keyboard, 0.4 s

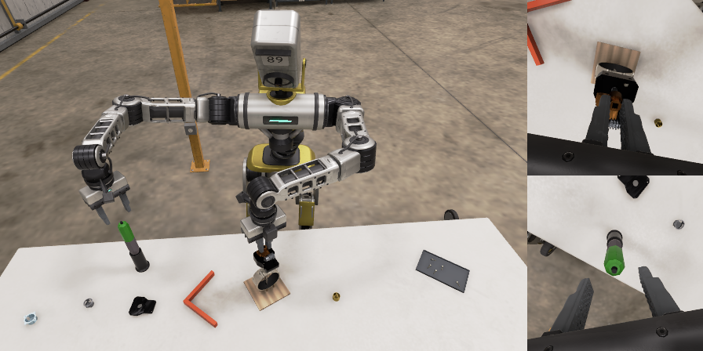R -449 671 617, -1 100 -1, -67 -1 -74, 56. L -18 719 530, 0 100 1, 87 0 48, 13. Base. Camera 944, -2 65 76, 100 3 0

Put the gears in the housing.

L> f3 x13
